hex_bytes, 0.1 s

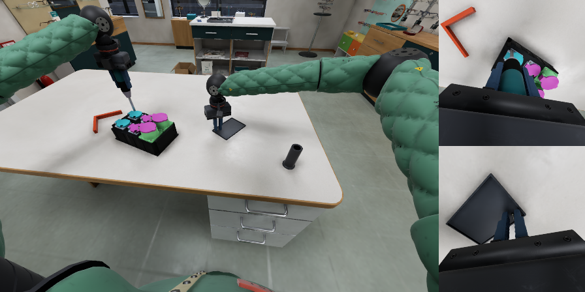R -6 496 604, 1 100 0, -95 0 -32, 11. L -399 306 652, -1 100 0, 99 1 -12, 35. Base. Camera 517, 0 72 70, 100 0 0

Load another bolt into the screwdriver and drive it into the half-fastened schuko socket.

8078027F9800800800E597F27FE7EF800800800BC2800800800
